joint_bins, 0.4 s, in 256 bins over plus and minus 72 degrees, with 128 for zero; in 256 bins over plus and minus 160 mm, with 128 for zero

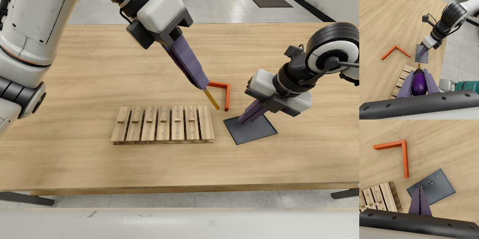R joints 85 61 -83 124 -93 81 88, 410 -204 35, 14 17 -98, -41 -88 -21, 2. L joints 76 17 -45 105 90 -99 24, 404 -39 203, 0 -55 -84, -85 -44 29, 31. Torso joints 217. Base. Camera 143 0 416, 58 0 -82, 0 -100 0

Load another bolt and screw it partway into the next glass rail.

129 111 127 114 136 143 176 0 128 128 128 128 128 128 128 0 128 128 128 128
